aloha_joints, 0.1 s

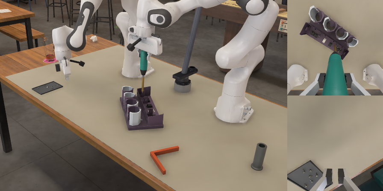R joints 4 15 -12 143 35 27 -12, 518 -419 88, 4 21 -98, 46 87 20, 11. L joints -70 24 124 138 -23 58 69, 345 4 296, 0 -1 -100, 0 -100 1, 36. Camera 1478 1069 888, -65 -61 -46, -70 72 4
[-1.227, 0.417, 2.168, 2.412, -0.408, 1.006, 1.208, 0.45, 0.076, 0.255, -0.201, 2.488, 0.618, 0.472, -0.203, 0.14]

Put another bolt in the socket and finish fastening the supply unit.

[-1.266, 0.416, 2.158, 2.513, -0.437, 0.918, 1.207, 0.33, 0.048, 0.309, -0.202, 2.441, 0.485, 0.439, -0.446, 0.14]
